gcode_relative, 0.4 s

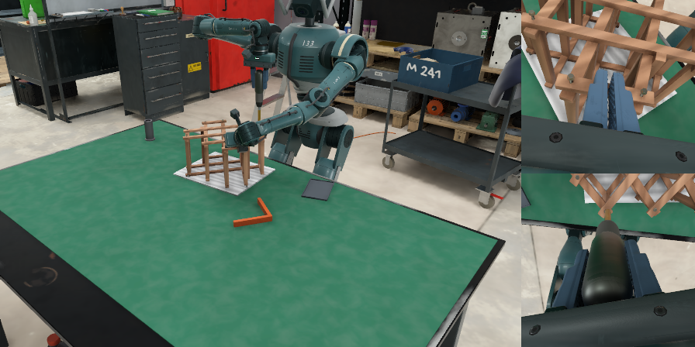R 343 0 350, 0 0 -100, 33 -94 0, 34. L 538 53 186, -47 -72 -52, -84 55 -1, 4. Base. Camera 1646 1099 821, -69 -58 -44, -64 76 1

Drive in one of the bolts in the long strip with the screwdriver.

T1 G91 G1 X-1.3 Y3.0 Z-5.6 A0.0 B0.0 C0.0 S0.4
T2 G91 G1 X0.0 Y0.0 Z0.0 A0.0 B0.0 C0.0 S7.0
